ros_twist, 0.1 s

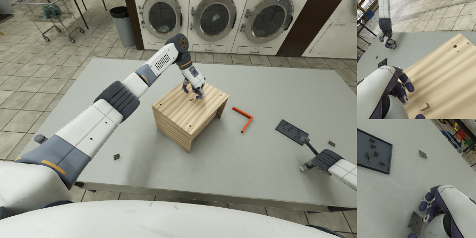R 404 -606 1, 1 -1 -100, 40 -92 1, 26, tips 16 19 106, 16 75 107, 6 44 74, -10 40 66, -21 39 59. L 608 -16 224, 1 2 -100, 55 84 2, 26, tips 16 -18 107, 16 -76 108, 6 -43 74, -10 -40 66, -21 -39 60. Base. Camera 123 6 710, 58 5 -81, 9 -100 0

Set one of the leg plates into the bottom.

right_twist: {linear: {x: -0.001, y: -0.001, z: -0.014}, angular: {x: 0.00, y: 0.00, z: 0.00}}
right_gripper: {position: 0.026}
right_thumb: {thumb_x: 0.000, thumb_y: 0.000, thumb_z: 0.000}
right_index: {index_x: 0.000, index_y: 0.000, index_z: 0.000}
right_middle: {middle_x: 0.000, middle_y: 0.000, middle_z: 0.000}
right_ring: {ring_x: 0.000, ring_y: 0.000, ring_z: 0.000}
right_little: {little_x: 0.000, little_y: 0.000, little_z: 0.000}
left_twist: {linear: {x: 0.000, y: 0.000, z: 0.000}, angular: {x: 0.00, y: 0.00, z: 0.00}}
left_gripper: {position: 0.027}
left_thumb: {thumb_x: 0.000, thumb_y: 0.000, thumb_z: 0.000}
left_index: {index_x: 0.000, index_y: 0.000, index_z: 0.000}
left_middle: {middle_x: 0.000, middle_y: 0.000, middle_z: 0.000}
left_ring: {ring_x: 0.000, ring_y: 0.000, ring_z: 0.000}
left_little: {little_x: 0.000, little_y: 0.000, little_z: 0.000}
cmd_vel: {linear: {x: 0.000, y: 0.000}, angular: {z: 0.00}}
